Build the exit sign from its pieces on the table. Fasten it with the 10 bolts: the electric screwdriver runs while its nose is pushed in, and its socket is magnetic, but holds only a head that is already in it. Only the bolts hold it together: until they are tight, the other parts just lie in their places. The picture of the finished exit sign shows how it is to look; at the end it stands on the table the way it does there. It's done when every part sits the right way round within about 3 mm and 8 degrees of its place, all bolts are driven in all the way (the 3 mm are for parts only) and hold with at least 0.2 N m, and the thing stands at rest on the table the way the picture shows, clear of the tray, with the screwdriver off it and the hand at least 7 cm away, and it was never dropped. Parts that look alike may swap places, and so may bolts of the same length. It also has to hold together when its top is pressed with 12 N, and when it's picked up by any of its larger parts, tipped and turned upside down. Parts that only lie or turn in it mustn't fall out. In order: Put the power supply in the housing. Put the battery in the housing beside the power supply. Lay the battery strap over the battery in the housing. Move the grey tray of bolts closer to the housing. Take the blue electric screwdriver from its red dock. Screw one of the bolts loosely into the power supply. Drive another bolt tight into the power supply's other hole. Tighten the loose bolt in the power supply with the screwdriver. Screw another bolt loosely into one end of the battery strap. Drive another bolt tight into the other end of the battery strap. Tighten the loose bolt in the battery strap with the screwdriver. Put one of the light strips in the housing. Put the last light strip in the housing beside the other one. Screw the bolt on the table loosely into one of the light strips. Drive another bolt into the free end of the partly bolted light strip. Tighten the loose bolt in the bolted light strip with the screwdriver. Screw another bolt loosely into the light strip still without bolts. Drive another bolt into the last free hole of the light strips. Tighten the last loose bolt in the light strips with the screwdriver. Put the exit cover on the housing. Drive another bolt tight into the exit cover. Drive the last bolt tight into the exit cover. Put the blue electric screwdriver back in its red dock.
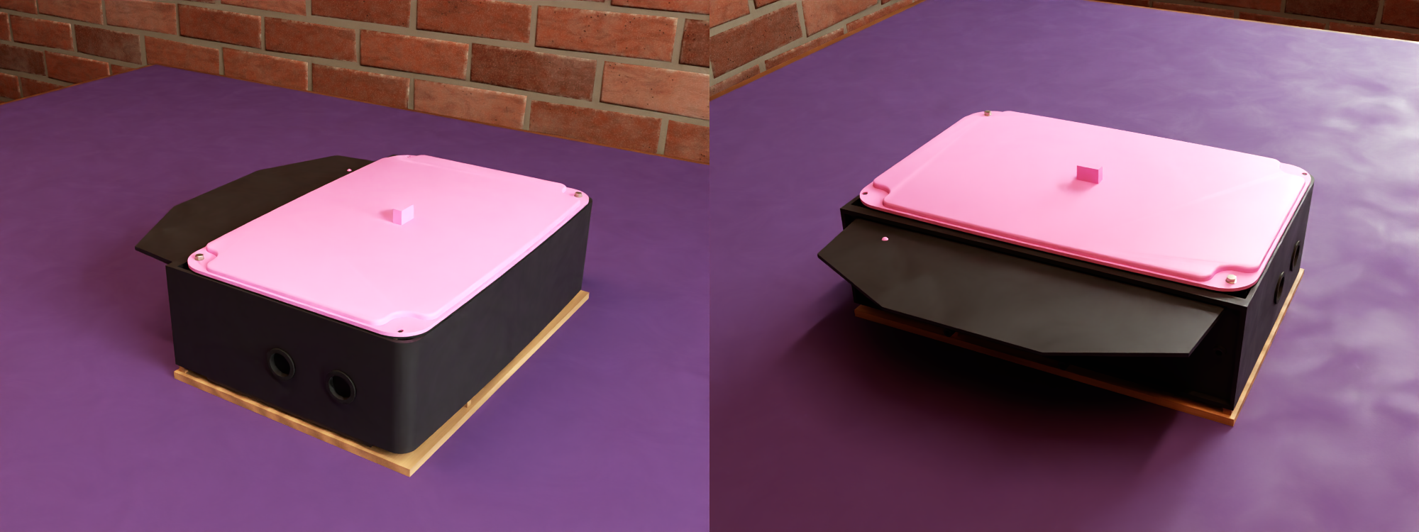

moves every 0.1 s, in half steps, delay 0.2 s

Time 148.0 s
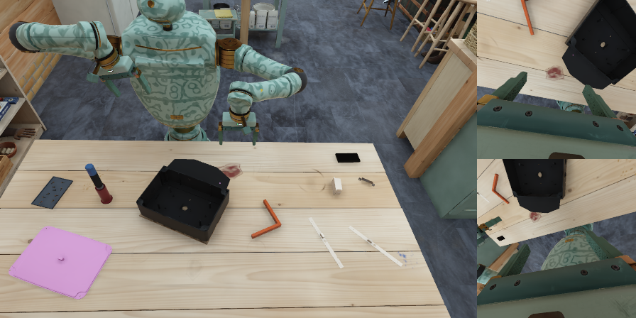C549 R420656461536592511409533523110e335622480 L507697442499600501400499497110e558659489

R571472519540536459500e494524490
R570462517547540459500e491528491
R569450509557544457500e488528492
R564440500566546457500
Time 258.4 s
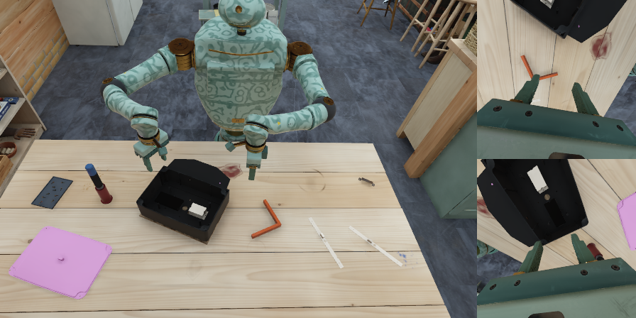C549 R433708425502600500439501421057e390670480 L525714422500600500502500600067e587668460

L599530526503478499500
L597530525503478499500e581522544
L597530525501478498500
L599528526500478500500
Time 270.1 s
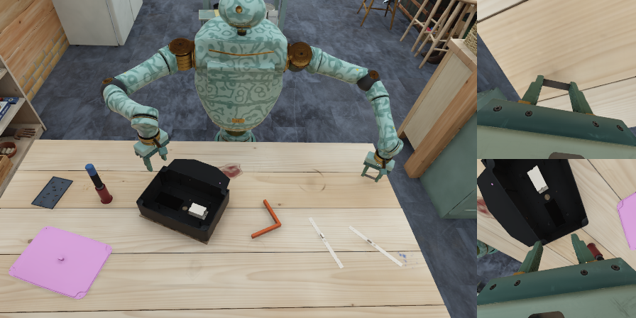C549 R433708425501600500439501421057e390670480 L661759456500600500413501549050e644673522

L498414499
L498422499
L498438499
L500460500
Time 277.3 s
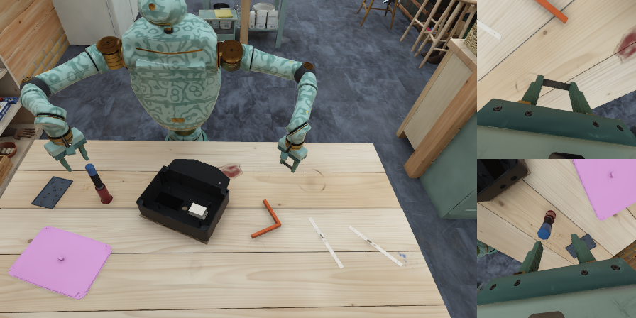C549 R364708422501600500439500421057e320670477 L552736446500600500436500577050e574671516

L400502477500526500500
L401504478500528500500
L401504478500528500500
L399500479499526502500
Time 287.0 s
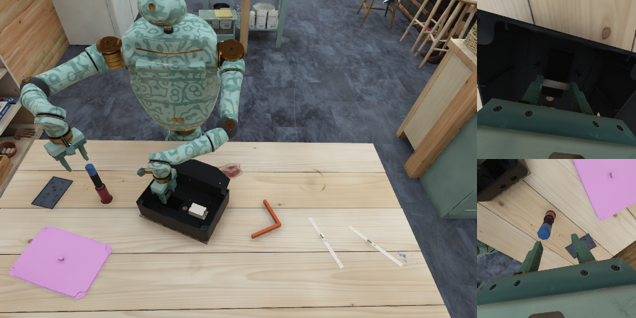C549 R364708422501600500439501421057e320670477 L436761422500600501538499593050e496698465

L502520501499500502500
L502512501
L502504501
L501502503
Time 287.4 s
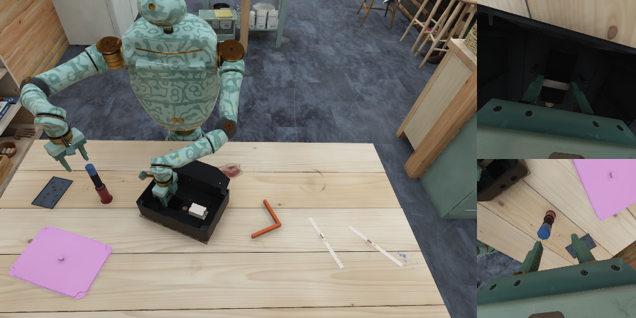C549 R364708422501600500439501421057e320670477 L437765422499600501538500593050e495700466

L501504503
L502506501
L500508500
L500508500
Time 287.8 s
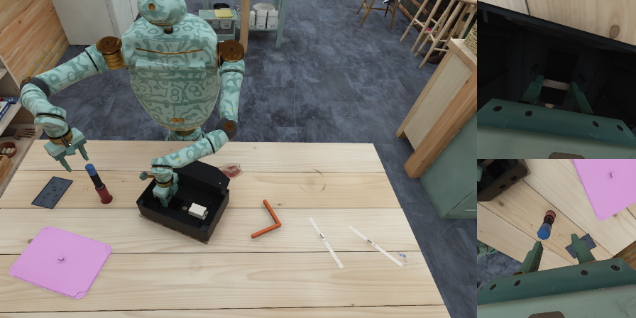C549 R364708422501600500439501421057e320670477 L437765422499600500538500593050e495701466

hold
hold
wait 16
L500502500500500500515
L500502500500500500509
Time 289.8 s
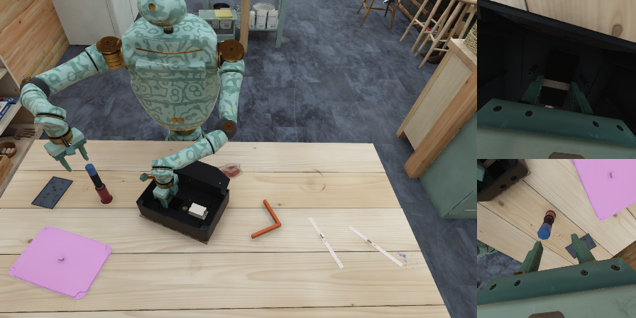C549 R364708422501600500439501421057e320670477 L437767422499600501538500593050e495701467

L499500502
hold
L501494503
L502480501
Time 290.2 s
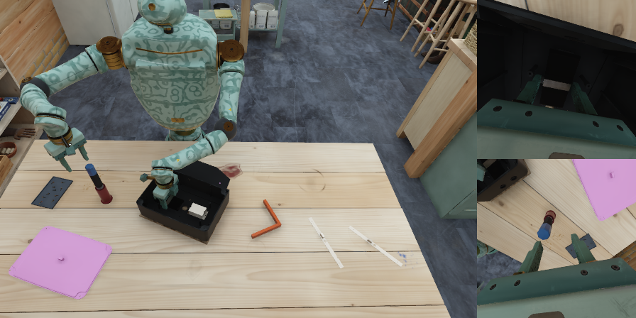C549 R364708422501600500439501421057e320670477 L437767422499600501538500593059e495701467

L500460500
L499432502
L501408503
L500394500
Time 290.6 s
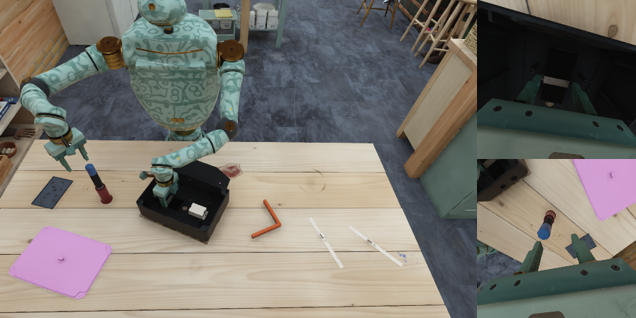C549 R364708422502600500439501421057e320670477 L437758422498600500538500593059e497698465

L498388499
L496388500
L495390502
L499392502
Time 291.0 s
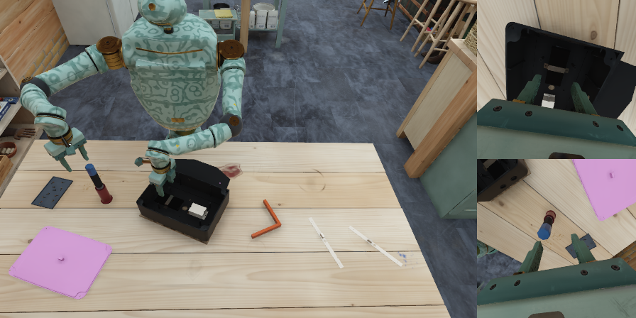C549 R364708422502600500439501421057e320670477 L436738422498600500538500593059e500686459

L503398499
L503416499
L500440500
L499468502
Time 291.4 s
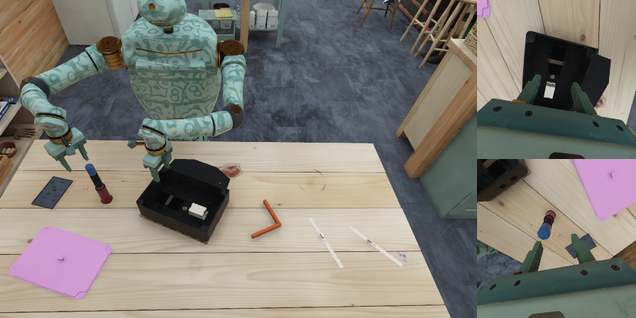C549 R364708422501600500439501421057e320670477 L436715421498600500538500592059e501671456

hold
hold
hold
hold
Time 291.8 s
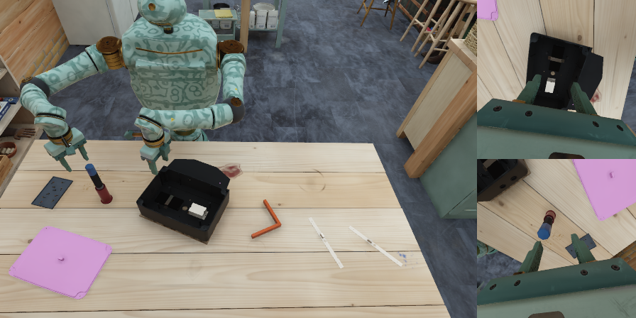C549 R364708422501600500439501421057e320670477 L436709422499600501538500592059e500668456

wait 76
R499498502500500500506
R485502504500510500500
R461510507500526500518
R432518511500542500500
R408524515500554500511
R399526519500560500500
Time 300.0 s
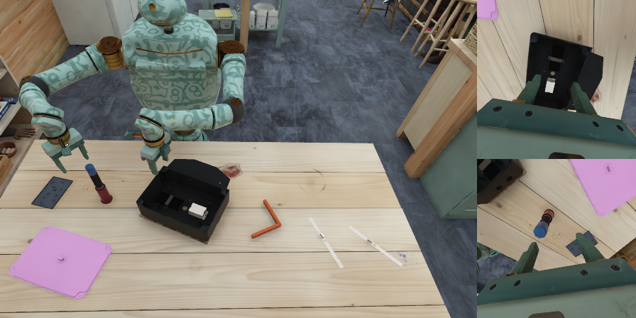C549 R358710423501600499429501430075e316670482 L436709422498600501538500592059e500668456

R398528521500562500511
R399530519501562503500
R401530520501562503509
R406538518500560500500
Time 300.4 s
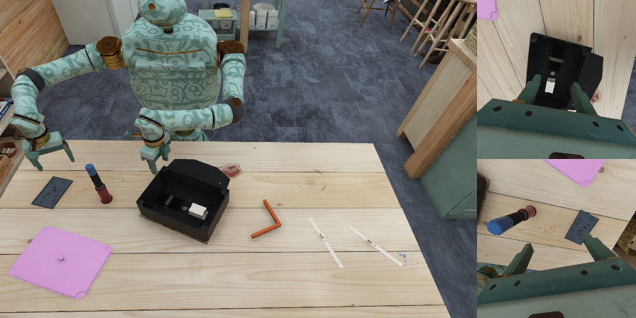C549 R336716428501600499405501468097e308669495 L436709422499600501538500592059e500668456

R412550517500554500504
R429568514499544502500
R450586511499532502500
R472596506499518502500
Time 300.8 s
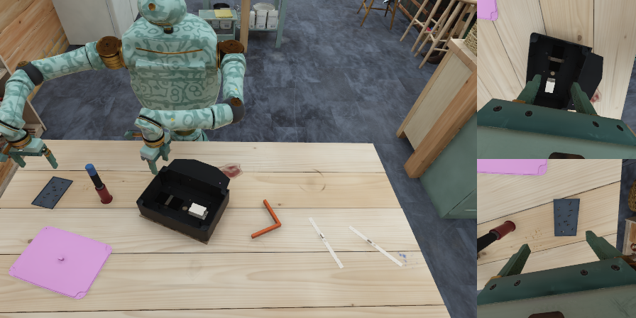C549 R316726432500600499401500511110e304670503 L436709422499600501538500592059e500668456

R490602502
R500592500
R504570502
R504542502
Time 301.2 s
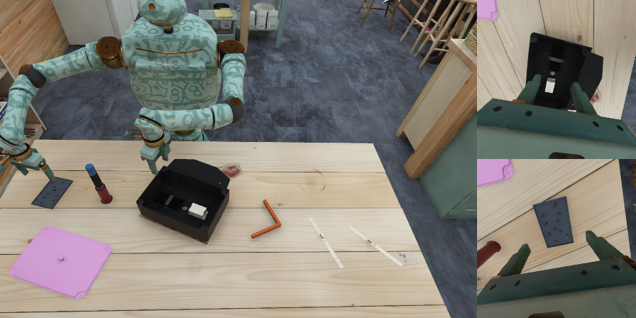C549 R311750433500600500403500523110e306676502 L436709422499600501538500592059e500668456

R502516501
R502502501
hold
hold
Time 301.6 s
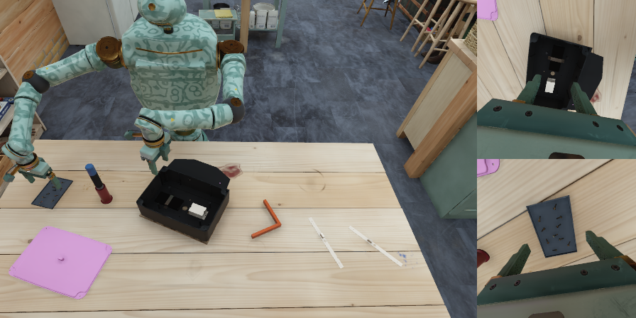C549 R311755433499600499403500523110e307678501 L436709422499600501538500592059e500668456

hold
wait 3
R500498500500502500500
hold
hold
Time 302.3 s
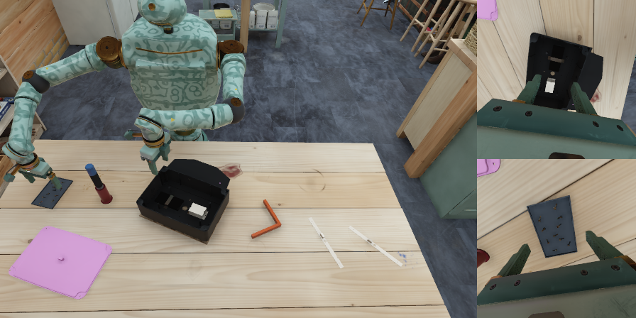C549 R311755433499600499403500523110e307678501 L436709422499600501538500592059e500668456

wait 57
R502504501
R502518501
R504534502
R504544502
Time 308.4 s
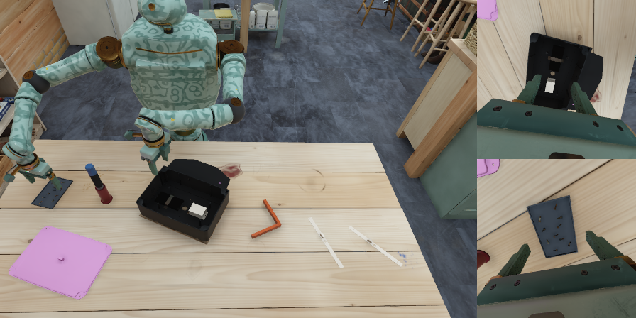C549 R311757433499600499403500523110e307679501 L436709422499600501538500592059e500668456

R504544502
R502538501500498500500
R502530501
R499520502498500499500
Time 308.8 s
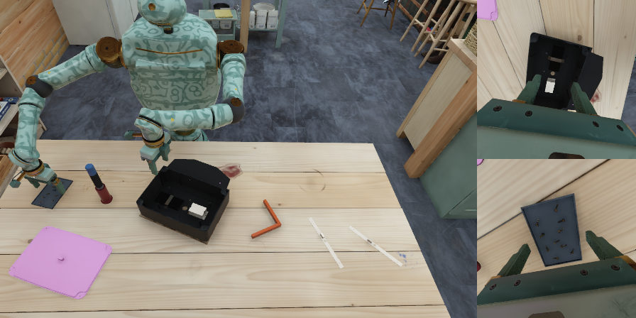C549 R312767433500600500403500523110e309684499 L436709422499600501538500592059e500668456

R501514503
hold
hold
R499498502500500500460
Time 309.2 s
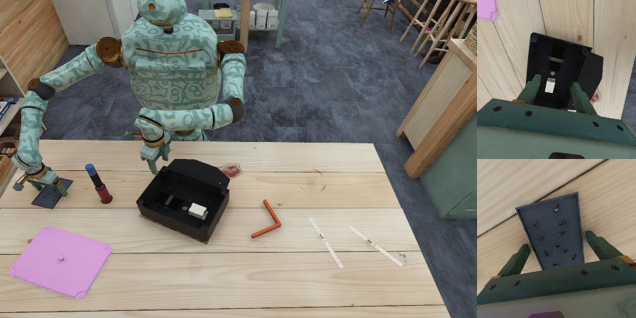C549 R312770433500600499403500523110e310685499 L436709422499600501538500592059e500668456

R499500502500500500460
R500500500500500500460
R500500500500500500490
R500500500500500500490
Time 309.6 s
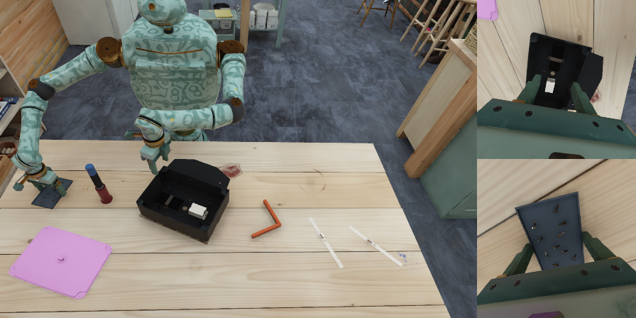C549 R312770433500600499403500523096e310685499 L436709422499600501538500592059e500668456

R500500500500500500490
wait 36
R500498500
R500490500
R501476498
R503448499
R502418501
R501406503
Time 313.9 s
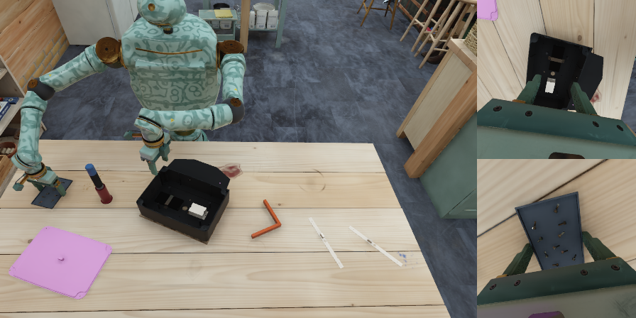C549 R312766433500600499403500522096e309683499 L436710421499600501538500592059e500668456

R500406500
R500408500
R500408500
R500422500
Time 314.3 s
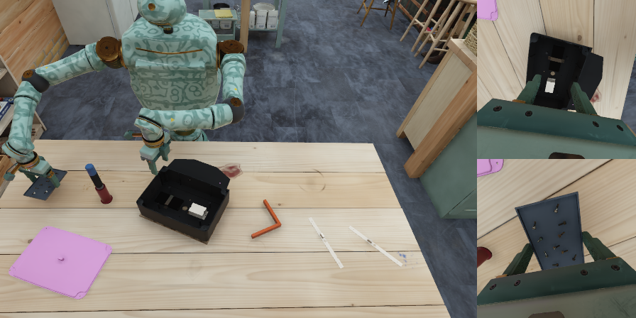C549 R312747433500600499403500523096e305675503 L436710421499600501538500592059e500668456

R500440500
R499464502
R502482501
hold
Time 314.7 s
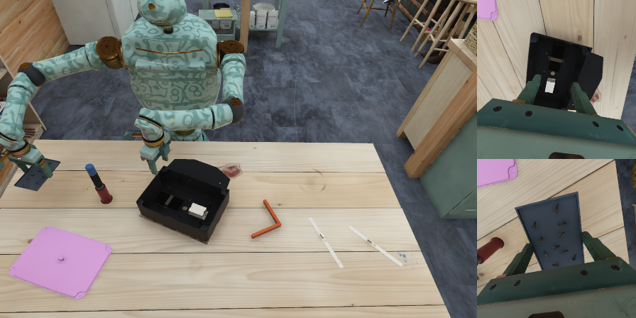C549 R311735433500600499403500523096e304672504 L436709421499600501538500592059e500668456

hold
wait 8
B499499497
B498497487
B496495473
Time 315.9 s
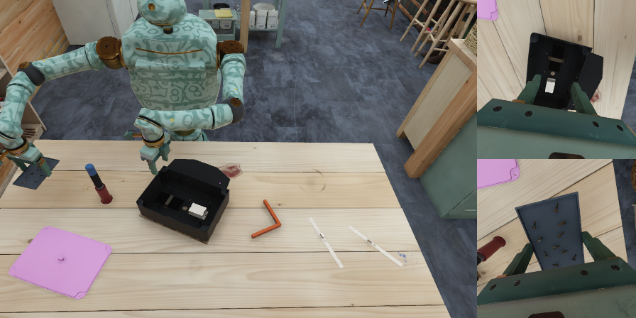C549 R311735434500600499403500523096e304672505 L436710421499600501538500592059e500668455

B493492459
B491490447
B490488438
B489487432
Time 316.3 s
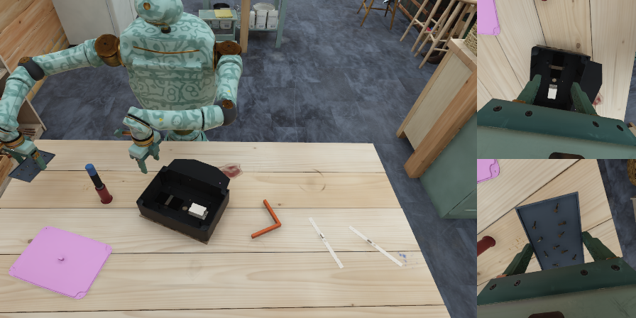C549 R298735448500600499405500532096e296672524 L421710424499600501547500588059e485668451

B488487429
B487486428
B488486431
B489488437
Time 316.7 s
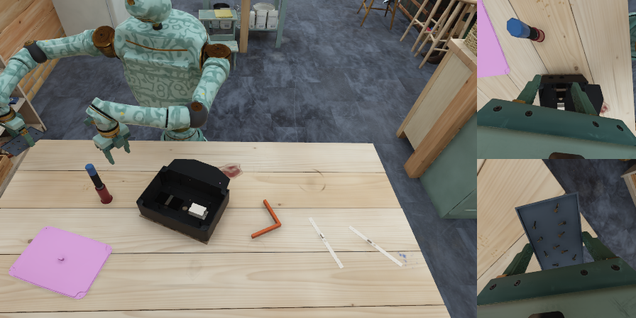C549 R274735485500600499414500551096e288672559 L390710436499600501564499577059e458668449

B491490447
B493492457
B495494470
B497496484
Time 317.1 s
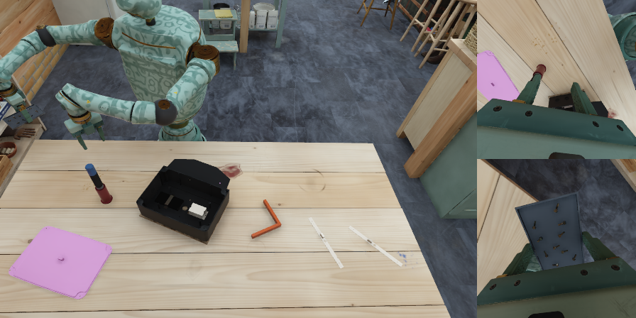C549 R260735522500600499426501567096e288672588 L363709452499600501578500563059e436668451

R503492499
hold
hold
hold
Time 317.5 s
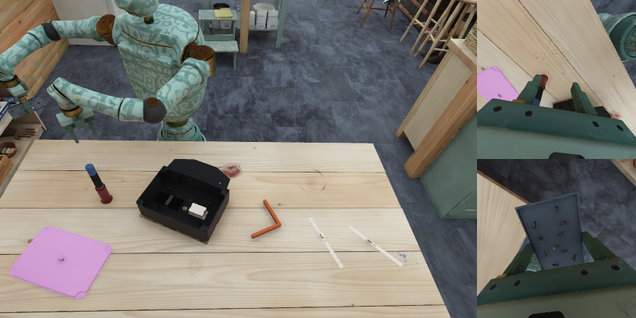C549 R258735528500600499427500569096e288672593 L360709455499600501580500560059e432668452

hold
hold
hold
hold
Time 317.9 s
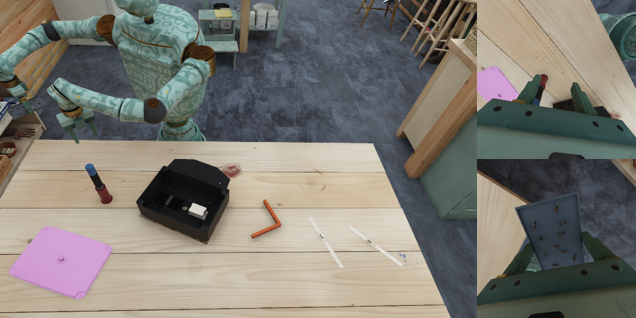C549 R258735528500600499427500569096e288672593 L360709455499600501580500561059e432668452

hold
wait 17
R510494498500498500500 L510498498500496500500
R530498488500490500500 L533500492500486500500
R556506476500482500500 L561500485500474500500
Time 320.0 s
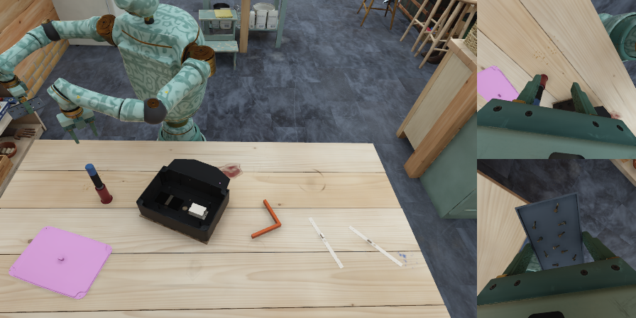C549 R259735528500600499426500568096e288672593 L361710454499600501578500563059e433668451

R581512466500474500500 L585498477500462500500
R592516463500468500500 L599496471500456500500
R591514460500468500500 L604498471502454501500
R590516457498468499500 L604500471503452499500e602494483
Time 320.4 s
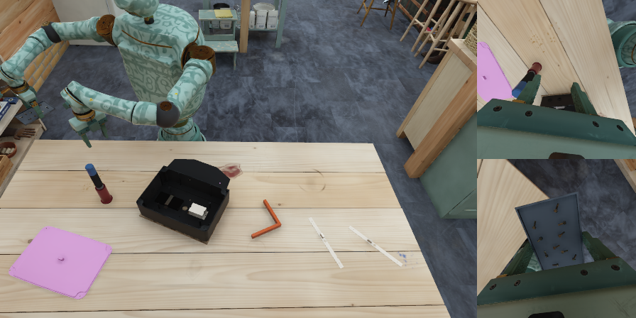C549 R276740520499600499414500551096e288674591 L380709448498600501557500582059e450666445

R591516460498468499500 L604500471501452498500
R595516462500466500500 L604500471501452498500
R596516463500466500500 L605500472501452498500
R597518461500468500500 L608500471501452498500
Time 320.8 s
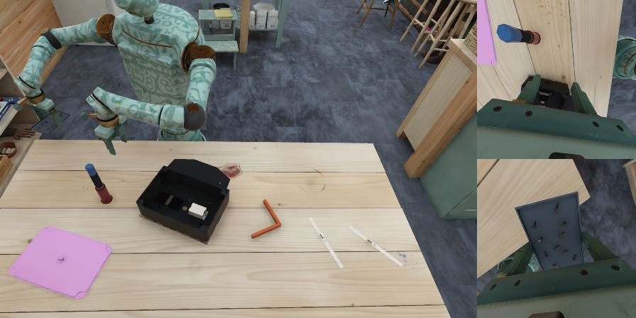C549 R296745510500600499404500527096e288680583 L402710441498600501524500597059e473664442

R595518460500468500500 L606498470501452498500
R595516460499468497500 L604496471501452498500
R593514461498468499500 L603496473501452498500
R591514460500468500500 L604498475501452498500
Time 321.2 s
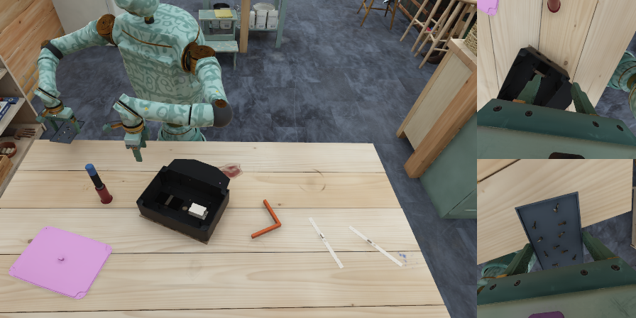C549 R314750502500600499400500506096e291688570 L422710435499600501492499600059e495662446

R590514462500468500500 L604498473501454498500
R592516463500468500500 L606498470501454498500
R592516463500468500500 L604498469501452498500
R595518462498466499500 L598496473499454497500
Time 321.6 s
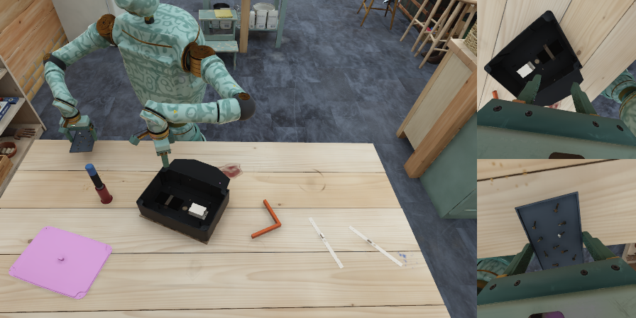C549 R334755493500600499402500481096e298695555 L445710429499600501457499590059e513660455

R592518463498466499500 L577498480499466497500
R587520465500470500500 L553500488501478498500
R575524470500474500500 L527500495500488500500
R558528477498480499500
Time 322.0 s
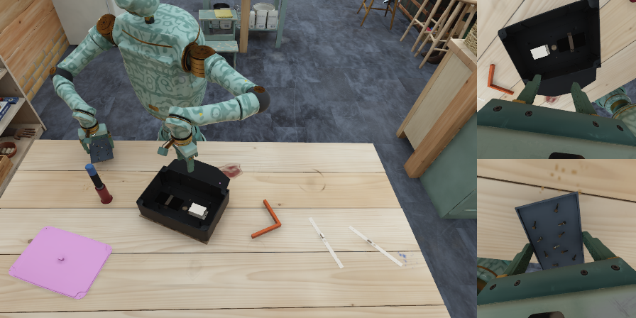C549 R354760484500600499410500457096e309701540 L462709423500600501435499576059e523660462

R532528489498490499500
R511524496500496500500 L499498502
R500516500
R499508502
